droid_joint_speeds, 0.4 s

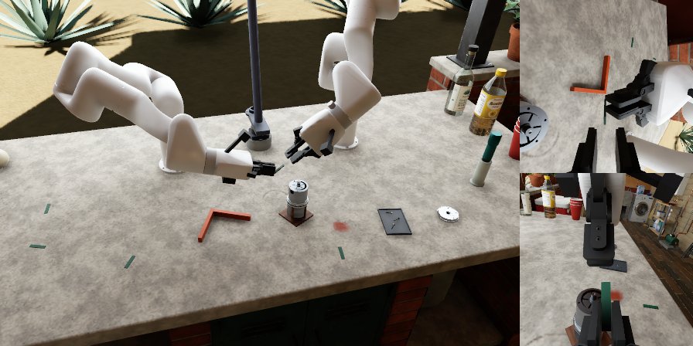R joints 97 -56 -83 152 60 21 -141, 427 -83 205, 13 96 -23, 98 -10 14, 9. L joints 39 -9 -11 137 67 45 -29, 423 4 241, 2 -77 -63, -17 -63 76, 17. Camera 1367 -335 930, -77 19 -61, 24 97 0

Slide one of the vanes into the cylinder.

[0.00, 0.00, 0.00, 0.00, 0.00, 0.00, 0.00, 1.00, 0.02, 0.02, 0.01, 0.00, 0.05, -0.04, -0.03, 0.81]
